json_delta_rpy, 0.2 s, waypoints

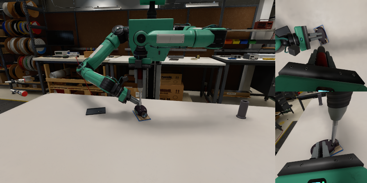R 522 -20 829, -15 83 -53, 98 18 0, 10. L 563 -8 973, 0 0 -100, 10 99 0, 30. Base. Camera 1291 103 1170, -93 -16 -33, -17 99 0

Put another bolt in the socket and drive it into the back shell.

{"right": {"position": {"x": -0.8, "y": 2.1, "z": -4.5}, "rotation": {"roll": 0.0, "pitch": -0.1, "yaw": -0.1}}, "left": {"position": {"x": -0.4, "y": 0.0, "z": -4.8}, "grip": 0.00}, "base": {"forward": -0.1, "left": 0.1, "turn_left": 0.0}}
